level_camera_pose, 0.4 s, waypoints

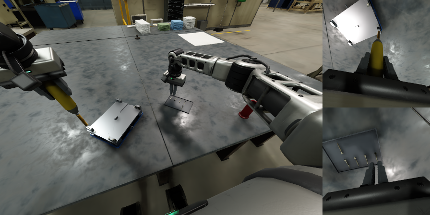R 69 424 517, 0 100 0, -89 0 45, 9. L -299 211 256, -14 95 27, -88 0 -48, 34. Base. Head -18 47. Camera 461, 0 73 68, 100 0 0
R517606379500600500411500545009 L425553314486595527412500452034 B500500500 E500500

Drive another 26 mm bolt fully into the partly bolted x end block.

L425554314486595527412500452000
